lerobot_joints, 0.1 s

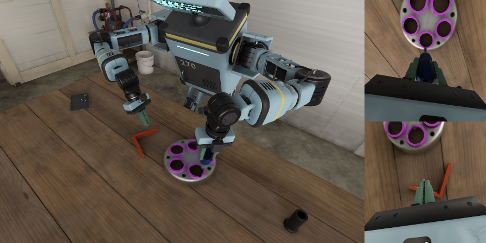R joints 116 30 -96 103 -86 60 -20, 489 -25 109, 1 42 -91, 100 0 0, 2. L joints 131 52 -101 92 -78 85 -97, 549 309 183, 0 -10 -99, -71 70 -7, 33. Torso joints 381. Base. Camera 962 459 713, -63 -39 -67, -56 83 4
{"right_j1.pos": 115.9, "right_j2.pos": 30.5, "right_j3.pos": -95.5, "right_j4.pos": 103.0, "right_j5.pos": -86.1, "right_j6.pos": 60.4, "right_j7.pos": -19.6, "right_grip.pos": 2, "left_j1.pos": 131.3, "left_j2.pos": 52.3, "left_j3.pos": -101.5, "left_j4.pos": 91.7, "left_j5.pos": -77.8, "left_j6.pos": 84.7, "left_j7.pos": -96.9, "left_grip.pos": 30, "t1.pos": 381.4, "forward.pos": 0.0, "left.pos": 0.0, "turn_left.pos": 0.0}

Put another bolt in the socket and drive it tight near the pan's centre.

{"right_j1.pos": 115.9, "right_j2.pos": 30.5, "right_j3.pos": -95.5, "right_j4.pos": 103.0, "right_j5.pos": -86.1, "right_j6.pos": 60.4, "right_j7.pos": -19.6, "right_grip.pos": 0, "left_j1.pos": 128.3, "left_j2.pos": 57.5, "left_j3.pos": -98.7, "left_j4.pos": 89.2, "left_j5.pos": -72.5, "left_j6.pos": 81.9, "left_j7.pos": -104.9, "left_grip.pos": 0, "t1.pos": 381.4, "forward.pos": 0.0, "left.pos": 0.2, "turn_left.pos": 0.0}
